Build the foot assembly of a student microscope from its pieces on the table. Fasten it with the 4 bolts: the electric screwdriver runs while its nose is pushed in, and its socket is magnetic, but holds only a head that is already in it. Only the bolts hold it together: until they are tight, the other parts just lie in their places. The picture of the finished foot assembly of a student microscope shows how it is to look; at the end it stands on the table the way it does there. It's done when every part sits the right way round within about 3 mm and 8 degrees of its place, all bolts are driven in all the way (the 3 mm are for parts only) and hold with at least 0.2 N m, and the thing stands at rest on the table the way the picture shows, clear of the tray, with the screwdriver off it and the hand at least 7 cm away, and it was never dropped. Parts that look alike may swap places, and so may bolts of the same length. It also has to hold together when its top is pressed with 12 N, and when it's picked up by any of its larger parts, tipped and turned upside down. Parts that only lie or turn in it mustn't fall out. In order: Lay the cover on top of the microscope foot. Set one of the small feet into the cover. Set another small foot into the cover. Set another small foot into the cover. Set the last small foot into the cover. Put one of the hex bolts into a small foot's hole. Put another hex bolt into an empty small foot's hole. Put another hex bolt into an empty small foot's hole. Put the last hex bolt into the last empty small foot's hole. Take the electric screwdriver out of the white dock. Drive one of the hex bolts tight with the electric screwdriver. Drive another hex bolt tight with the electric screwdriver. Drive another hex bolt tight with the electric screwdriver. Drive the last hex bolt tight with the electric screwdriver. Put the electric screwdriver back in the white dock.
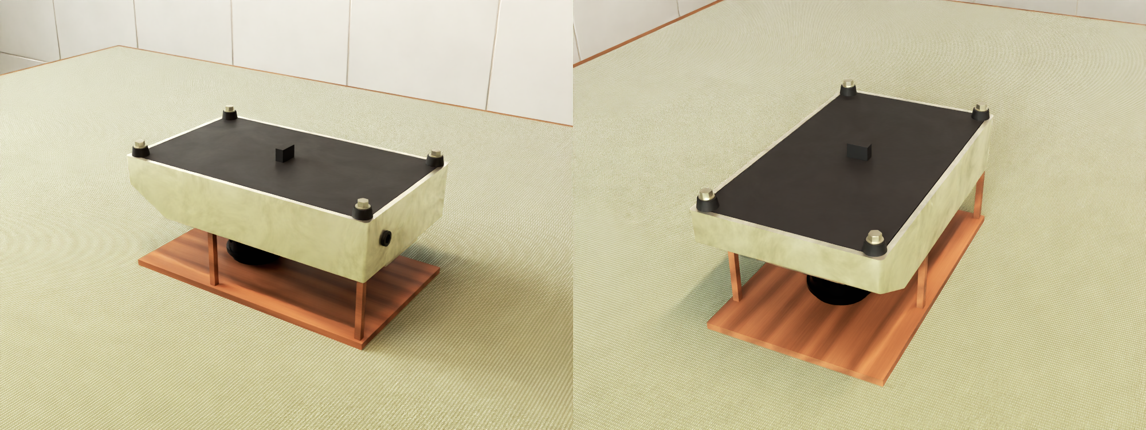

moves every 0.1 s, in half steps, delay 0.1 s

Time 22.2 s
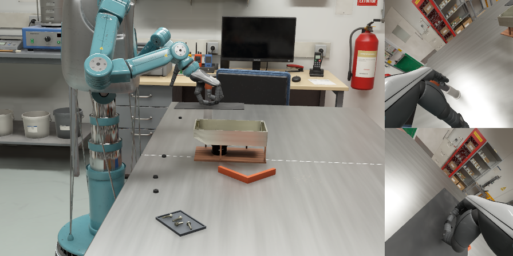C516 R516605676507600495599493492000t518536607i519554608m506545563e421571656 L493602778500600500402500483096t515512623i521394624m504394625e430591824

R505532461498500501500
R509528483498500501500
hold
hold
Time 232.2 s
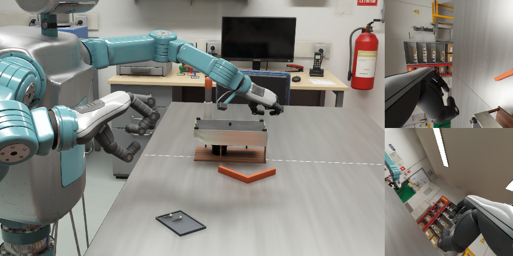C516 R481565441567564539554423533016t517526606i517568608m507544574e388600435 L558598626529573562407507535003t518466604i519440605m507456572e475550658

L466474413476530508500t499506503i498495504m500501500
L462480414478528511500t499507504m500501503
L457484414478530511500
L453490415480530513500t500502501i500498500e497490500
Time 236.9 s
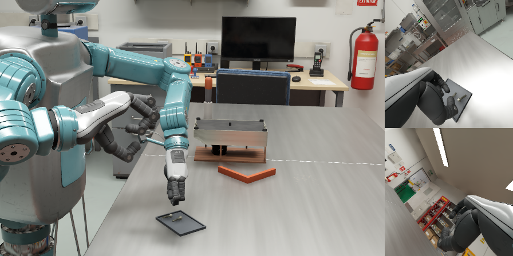C516 R481565441567564539554423533016t517526606i517568608m507544574e388600434 L487637542494600499475500597004t517467606i518439608m506457574e485570636

L486530498500504500500
L486536498
L489532498500502500500
L493528498
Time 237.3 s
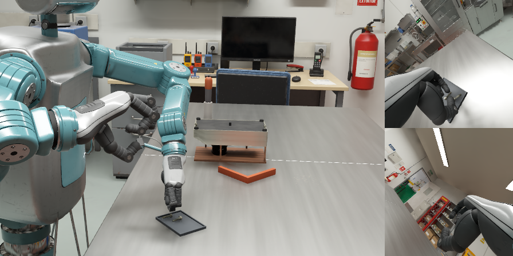C516 R481565441567564539554423533016t517526606i517568608m507544574e388600434 L485642541494600499477500597004t517467606i518439608m506457574e484574635

L498524497
L500516493500502500500
L501510492500506500500
L502506489500516500500
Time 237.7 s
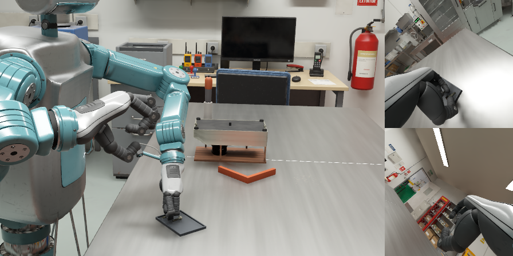C516 R481565441567564539554423533016t517526606i517568608m507544574e388600434 L484647541494600499478500598004t517467606i518439608m507457574e484577634

L500502487500528500500
L502500489500534500500
L501500492500534500500e515466471
L502502499500526500500
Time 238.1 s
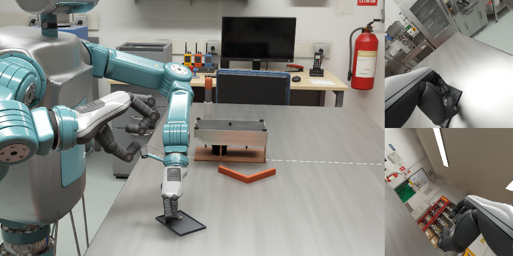C516 R481565441567564539554423533016t517526606i517568608m507544574e388600434 L484648538494600500495500600004t517467606i518439608m507457574e486573629

L501502504500516500500
L501502504500508500500
hold
hold
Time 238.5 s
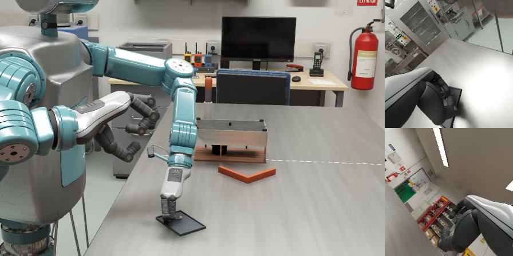C516 R481565441567564539554423533016t517526606i517568608m507544574e388600435 L485648538494600500509500600004t517467606i518439608m506457574e487570627

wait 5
Lt500497499i500502499m500500499
Lt501495498i501504498m500500497
Lt501494498i501505498
Lm500500497
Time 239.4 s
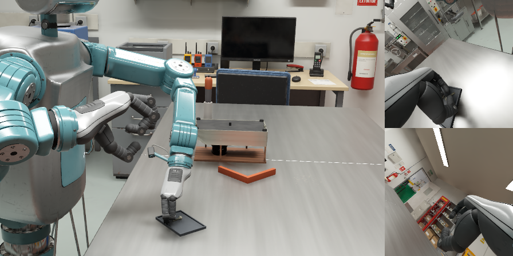C516 R481565441567564539554423533016t517526606i517568608m507544574e388600435 L485648538494600501509500600000t518464605i518441606m507457572e487570627

Li500503499m500500497
Li500502500m500500497
Lt500499500i500502500m500500497
Lt500498500i500502500m500500497
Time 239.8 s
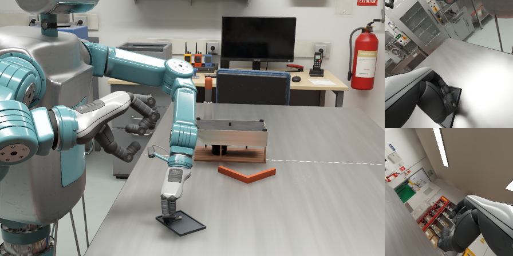C516 R481565441567564539554423533016t517526606i517568608m507544574e388600435 L485648539494600501509500600000t518461604i519444606m507457569e487570627

L500502500t500497499i500503499m500500497
Lm500500497
Lt500497499m500500497
Lm500499498
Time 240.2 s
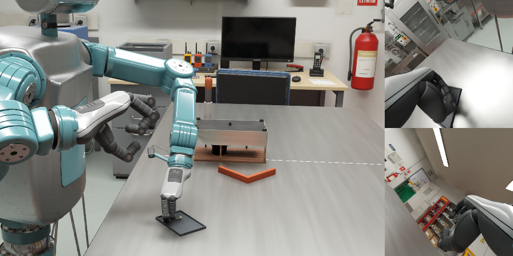C516 R480565441567564539554423533016t517526606i517568608m507544574e388600435 L485648538494600501509500600000t518460605i519445606m507456565e487571627

Lm500499498
Li501503499
Lm500499499
Lt500497499
Lt500496499i500504499
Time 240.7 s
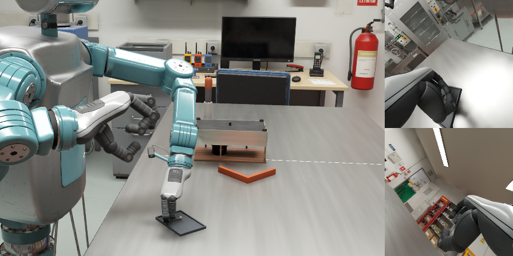C516 R481565441567564539554423533016t517526606i517568608m507544574e388600435 L485648538494600500509500600000t518460605i519445606m507455563e487571627

hold
hold
hold
hold
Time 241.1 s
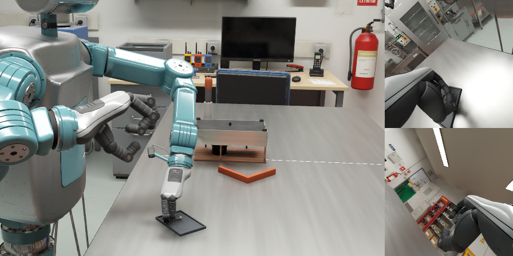C516 R480565441567564539554423533016t517526606i517568608m507544574e388600435 L485648538494600500509500600000t518460605i519445607m507455562e487570627

hold
hold
hold
hold
hold
hold
hold
hold
hold
hold
hold
hold
Li501504498
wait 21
L500502500
L500496503
L500486503
L501472502t501496498
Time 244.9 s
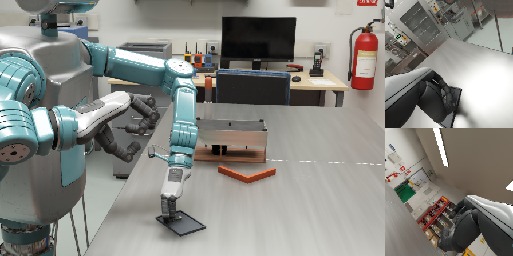C516 R481565441567564539554423533016t517526606i517568608m507544574e388600435 L485648539494600501509500600000t518460605i519445607m507455562e487570627

L502462499
L500456500
L500452500i501505497
L500466500
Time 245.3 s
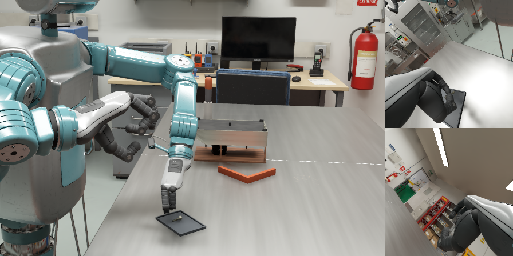C516 R481565441567564539554423533016t517526606i517568608m507544574e388600435 L485641539495600501509500600000t518460605i519445607m507455562e488566629

L502486499
hold
hold
hold
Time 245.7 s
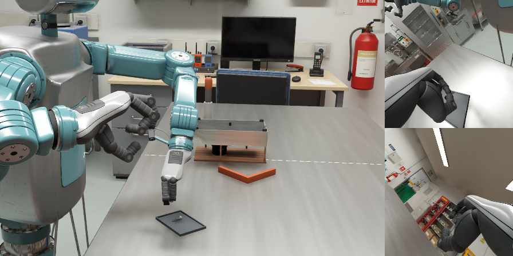C516 R481565441567564539554423533016t517526606i517568608m507544574e388600435 L485636539494600501509500600000t519460605i519445607m507455562e488564629

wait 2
Le495520506
Le487554515
L500500500e477578520
Le471584515
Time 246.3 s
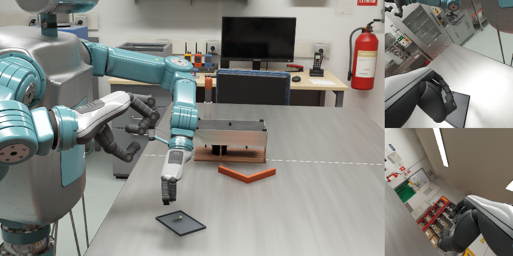C516 R480565441567564539554423533016t517526606i517568608m507544574e388600435 L485636539494600501509500600000t519460605i519445607m507455562e487569631

Le468584507
Le463584501
Le460582493
Le456578486
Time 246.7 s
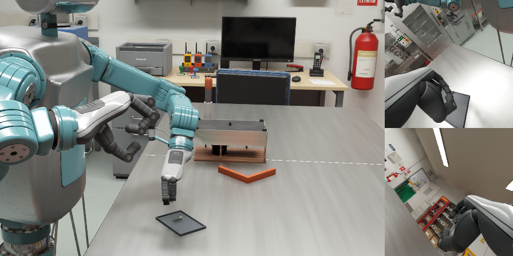C516 R481565441567564539554423533016t517526606i517568608m507544574e388600435 L485636539494600501509500600000t519460605i519445607m507455562e480586632

Le454576480
Le451574472
Le448572464
Le444566457
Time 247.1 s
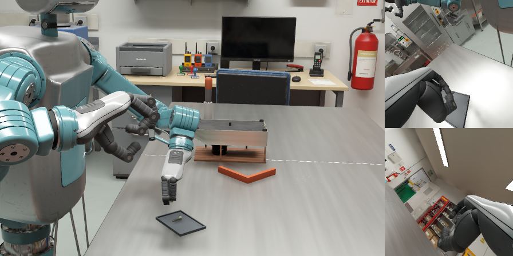C516 R481565441567564539554423533016t517526606i517568608m507544574e388600435 L485636539494600500509500600000t519460605i519445607m507455562e471602628

Le444560450
Le442554441
Le440548435
L500500500e452534444
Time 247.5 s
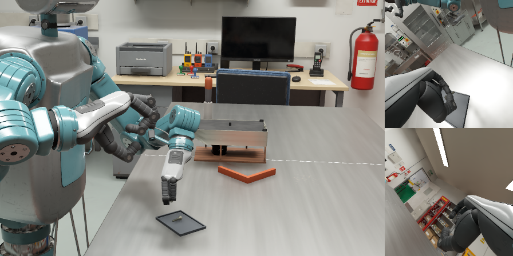C516 R481565441567564539554423533016t517526606i517568608m507544574e388600435 L485636539494600500509500600000t519460605i519446607m507455562e459615618

hold
hold
hold
hold
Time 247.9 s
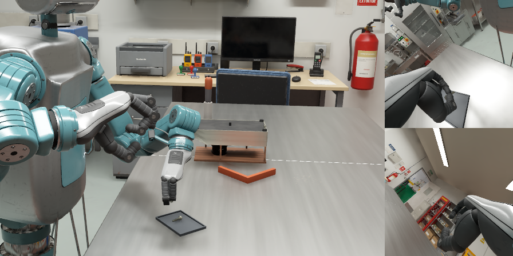C516 R481565441567564539554423533016t517526606i517568608m507544574e388600435 L485636539494600501509500600000t519460605i519446607m507455562e453619611

hold
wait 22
L502488516498500497500e505496524
L506472541497498492500e516486558
L507456565496496491500e522478584
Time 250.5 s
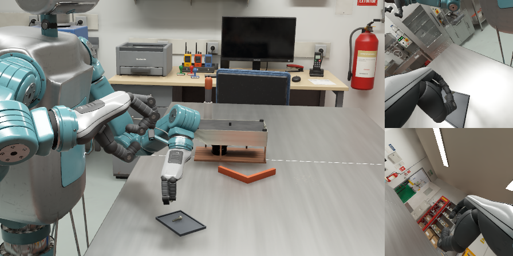C516 R481565441567564539554423533016t517526606i517568608m507544574e388600435 L485635540495600500509500600000t519460605i519446607m507455562e453619613

L507446578494494489500
L506442584494494489500
L507442585493496488500
L508444587495496486500
